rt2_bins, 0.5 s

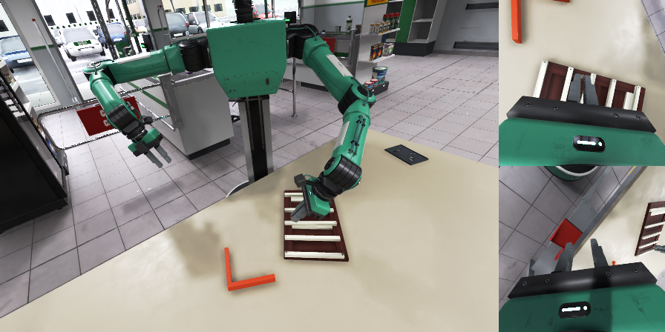R 483 -358 189, 0 41 -91, 0 91 41, 33. L 724 96 91, -13 -56 -82, -99 5 12, 6. Base. Camera 1260 6 643, -84 -5 -55, 1 99 -11

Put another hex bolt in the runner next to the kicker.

0 128 128 128 128 128 128 180 137 116 96 122 111 117 242 128 128 128
